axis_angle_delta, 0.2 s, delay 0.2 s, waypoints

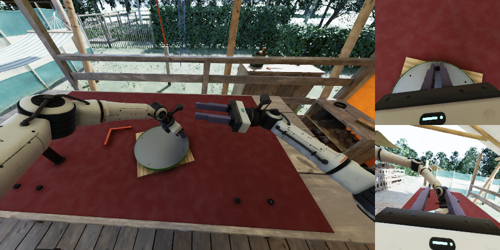R 518 2 313, 0 100 9, 100 0 0, 51. L 635 81 44, 33 -34 -88, -72 -69 0, 15. Base. Camera 152 8 587, 72 7 -69, 9 -100 0

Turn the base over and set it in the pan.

right position: 0.0 0.0 0.0; rotation: 0.10 -0.95 0.29 0.2
left position: 1.0 0.6 0.0; rotation: 0.10 0.01 1.00 5.0; gripper: 0.0
